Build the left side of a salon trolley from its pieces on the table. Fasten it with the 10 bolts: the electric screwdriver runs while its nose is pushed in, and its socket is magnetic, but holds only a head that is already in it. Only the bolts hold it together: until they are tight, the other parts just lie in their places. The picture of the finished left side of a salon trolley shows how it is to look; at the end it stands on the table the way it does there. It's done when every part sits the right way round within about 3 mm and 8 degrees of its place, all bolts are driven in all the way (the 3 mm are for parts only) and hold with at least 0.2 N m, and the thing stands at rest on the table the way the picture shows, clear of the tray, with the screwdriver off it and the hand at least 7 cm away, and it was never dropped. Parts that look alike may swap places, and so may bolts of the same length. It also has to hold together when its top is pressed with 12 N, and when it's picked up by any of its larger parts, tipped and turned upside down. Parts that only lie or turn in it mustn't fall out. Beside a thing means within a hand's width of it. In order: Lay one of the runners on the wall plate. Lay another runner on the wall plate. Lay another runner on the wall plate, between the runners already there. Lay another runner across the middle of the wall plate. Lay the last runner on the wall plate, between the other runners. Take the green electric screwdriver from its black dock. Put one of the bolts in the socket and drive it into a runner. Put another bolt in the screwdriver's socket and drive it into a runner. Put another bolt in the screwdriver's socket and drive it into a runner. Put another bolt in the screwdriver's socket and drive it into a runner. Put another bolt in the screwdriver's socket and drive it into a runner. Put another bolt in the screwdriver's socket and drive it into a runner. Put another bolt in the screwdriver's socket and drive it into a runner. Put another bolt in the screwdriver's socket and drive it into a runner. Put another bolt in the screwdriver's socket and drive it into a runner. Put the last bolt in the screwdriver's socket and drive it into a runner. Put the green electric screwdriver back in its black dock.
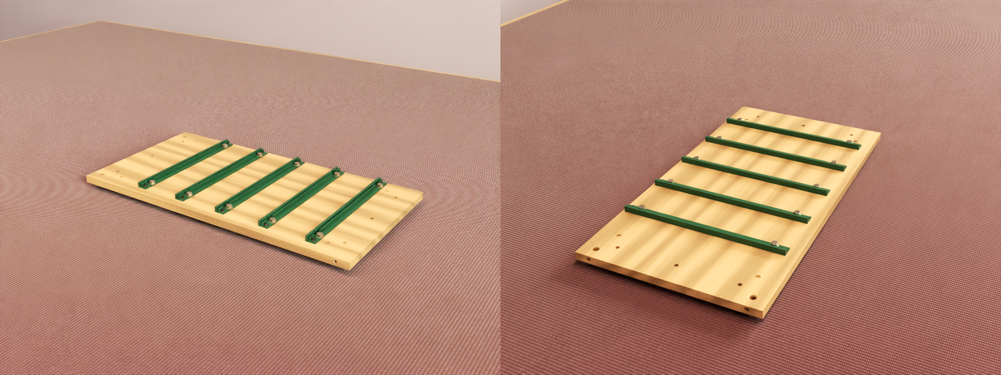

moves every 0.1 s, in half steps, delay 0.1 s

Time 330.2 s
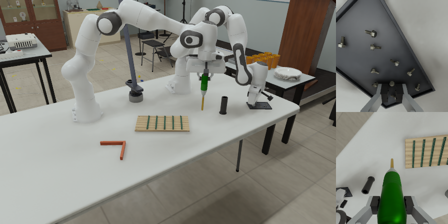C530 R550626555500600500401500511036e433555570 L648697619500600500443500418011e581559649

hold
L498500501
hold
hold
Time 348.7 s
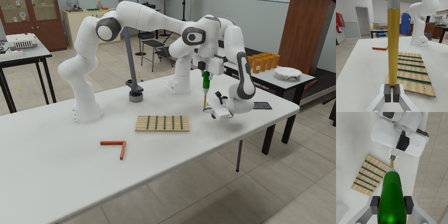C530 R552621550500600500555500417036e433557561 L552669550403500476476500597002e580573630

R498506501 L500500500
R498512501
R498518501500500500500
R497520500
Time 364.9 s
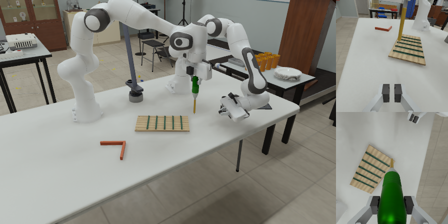C530 R536628546500600500555499417036e422547562 L578675551406526477474490596007e581573631

R435554483 L613514527524494463500
R450550485 L608514536523494462500
R467546489 L603514546521494463500
R483540496 L600514554521492463500
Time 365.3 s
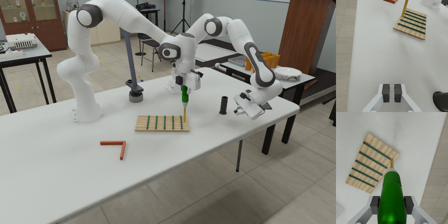C530 R524639543500600500555500417036e415543563 L601677557418553480466482592007e580571632

R493528498 L595512564521490463500
R497514500 L587510576520490462500
L580508584520490462500
L577510589520490462500
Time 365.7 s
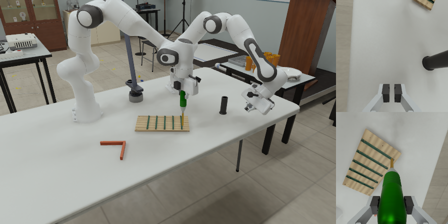C530 R522645543500600500555500417036e416544563 L620680571436575483454480587007e578567635

L571512594518488463500
L561510598517488462500
L551506602517488462500
L542504607517488462500
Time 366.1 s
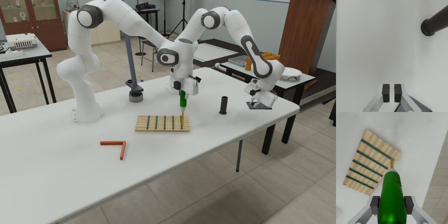C530 R522645543500600500555500417036e416544563 L635682591459590489442484580007e575560639

L536508612517486462500
L523514612514486461500
L514524605513488463500
L515534585511488467500
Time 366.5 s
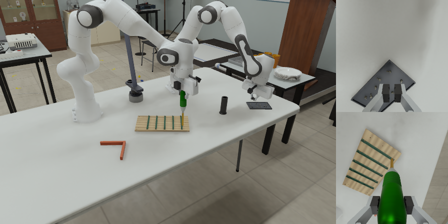C530 R522645543500600500555500417036e416544563 L641683610482598494432492573007e569553643

L514544556510492475500
L508548530507496486500
L501542510
L497524500
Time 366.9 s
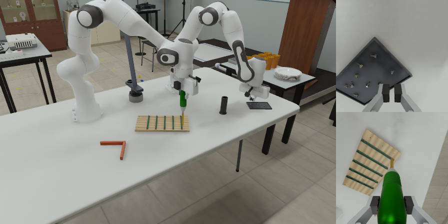C530 R522645543500600500555500417036e416544563 L644692623500600499427500568007e570554642

L499508498
hold
hold
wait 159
R499500498 L500504500500504500500
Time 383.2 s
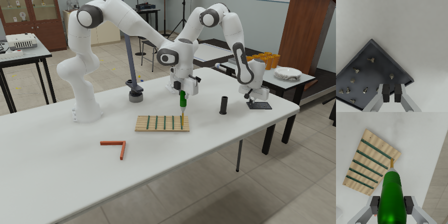C530 R522645543500600500555500417036e416544563 L644694623500600500427500568007e572556641

R499504498 L503506500500510500500
R499508498 L503508500501512502500
R499506498 L503508500501510502500
R499504498 L500510500
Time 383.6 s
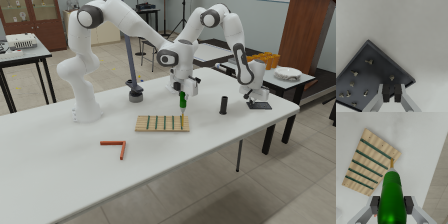C530 R522646543500600500555500417036e416544562 L645695623500600500431499573007e573557641

R500504500 L501510502
R500506500 L500508500
R500506500 L500506500
R500504500
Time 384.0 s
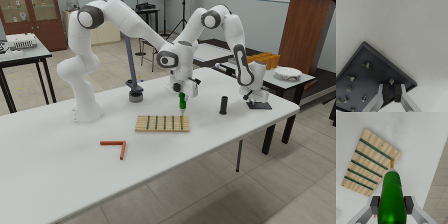C530 R522648543500600500555500417036e416544562 L645697623499600501432499574007e574558640

R500504500
hold
hold
hold
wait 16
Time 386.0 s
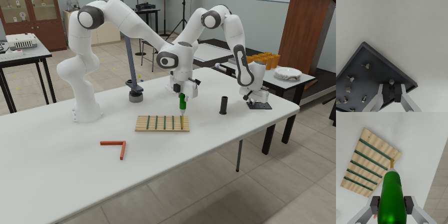C530 R522648543500600500555500417036e417544562 L645697623500600501432499574007e574559640

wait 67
R500498500
R500496500
R500494503
hold
R501498502
R500504500
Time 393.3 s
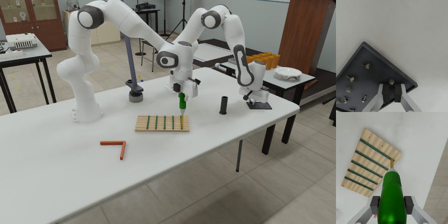C530 R522648543500600500555500417036e417544562 L645697623500600501432499574007e574559640

hold
hold
hold
hold
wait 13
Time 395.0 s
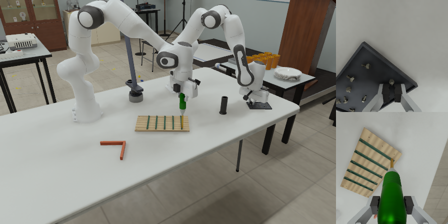C530 R522648543500600499555500417036e417544562 L645697623500600501432499574007e574559640

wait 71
R500502500
R498506501 L500500500500500500497
R498510501
R498510501
R498510501 L500500500500500500508
L500500500500500500497
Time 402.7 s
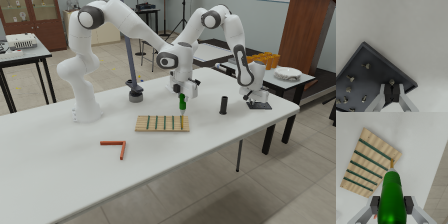C530 R522649543500600499555499417036e417545562 L645697623500600501432499574002e574559640

hold
R498508501
hold
hold
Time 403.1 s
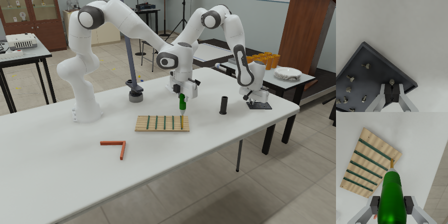C530 R522649543500600499555499417036e417545562 L645697623500600501432499574002e574559640

R498510501
L500500500500500500508
hold
hold
